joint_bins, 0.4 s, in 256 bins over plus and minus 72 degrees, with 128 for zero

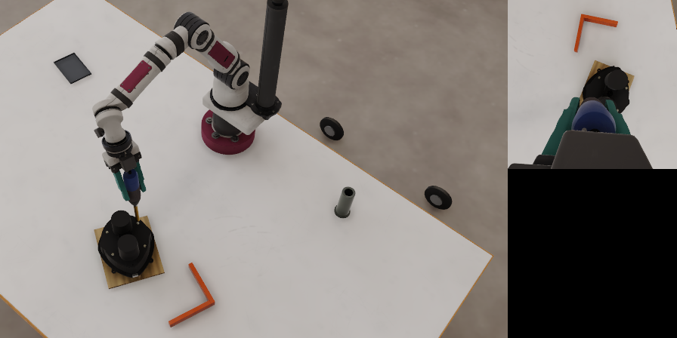R joints 2 25 86 -3 79 -107, 445 55 249, 8 30 -95, 97 -26 0, 36. Camera 989 764 1655, -47 -31 -83, -63 78 6

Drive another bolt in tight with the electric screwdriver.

128 129 130 130 124 128 0
